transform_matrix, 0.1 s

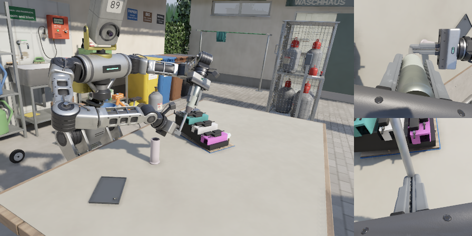R 476 29 115, 20 79 -57, 97 -26 -1, 2. L 502 103 253, 4 -50 -86, -45 -78 43, 34. Base. Camera 963 -850 526, -46 83 -32, 86 51 7
right matrix: 0.154 0.967 0.205 0.476 0.551 -0.256 0.794 0.029 0.820 -0.010 -0.572 0.115; gripper: 0.002
left matrix: 0.892 -0.451 0.039 0.502 -0.373 -0.781 -0.501 0.103 0.256 0.433 -0.864 0.253; gripper: 0.034
base: 0.000 0.000 0.000

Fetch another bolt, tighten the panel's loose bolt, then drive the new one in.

right matrix: 0.149 0.967 0.206 0.476 0.541 -0.254 0.802 0.032 0.828 -0.008 -0.561 0.119; gripper: 0.000
left matrix: 0.892 -0.451 0.038 0.501 -0.372 -0.778 -0.507 0.105 0.258 0.438 -0.861 0.260; gripper: 0.024
